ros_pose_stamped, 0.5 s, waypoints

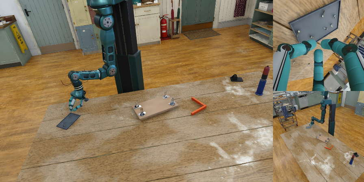R 413 -182 74, 53 -30 -79, 54 -59 60, 11, tips 0 -14 153, 12 7 153, -12 7 152. Base. Camera 1107 736 870, -72 -40 -56, -41 90 -11
pose: {position: {x: 0.4127, y: -0.1820, z: 0.0743}, orientation: {x: 0.869, y: 0.372, z: 0.197, w: 0.260}}
gripper: {position: 0.0109}
thumb: {thumb_x: 0.0000, thumb_y: -0.0138, thumb_z: 0.1526}
index: {index_x: 0.0122, index_y: 0.0071, index_z: 0.1528}
middle: {middle_x: -0.0116, middle_y: 0.0067, middle_z: 0.1522}
base: {forward: 0.0000, left: 0.0000, turn_left: 0.000}

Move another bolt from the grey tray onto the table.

pose: {position: {x: 0.4266, y: -0.1864, z: 0.0746}, orientation: {x: 0.681, y: 0.625, z: 0.118, w: 0.362}}
gripper: {position: 0.0108}
index: {index_x: 0.0116, index_y: 0.0067, index_z: 0.1530}
middle: {middle_x: -0.0119, middle_y: 0.0068, middle_z: 0.1530}
base: {forward: 0.0005, left: 0.0000, turn_left: 0.000}
